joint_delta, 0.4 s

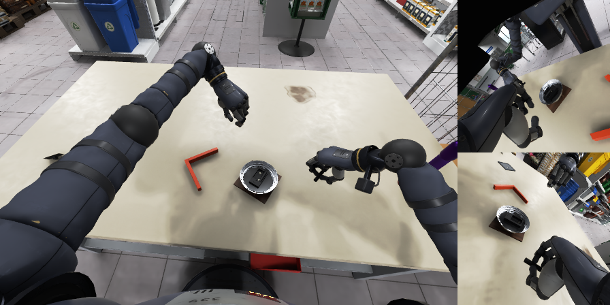R joints 7 48 -8 120 64 -76 -17, 443 -252 839, -1 1 -100, 68 73 0, 0, tips 18 36 106, 19 56 107, 7 44 65, -10 42 57, -22 41 52. L joints 74 1 -50 31 97 -107 -110, 583 13 913, -7 -24 -97, 74 64 -21, 8, tips 17 -30 106, 18 -64 108, 6 -43 74, -10 -40 66, -21 -39 59. Torso joints 655. Base. Camera 125 4 1359, 60 4 -80, 7 -100 0

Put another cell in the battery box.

R630382356462415455532501t500503498i501497498m500500501r500500500l500500500 L502498500495500498496501t500500500i500500500m500500500r500500499l500500499
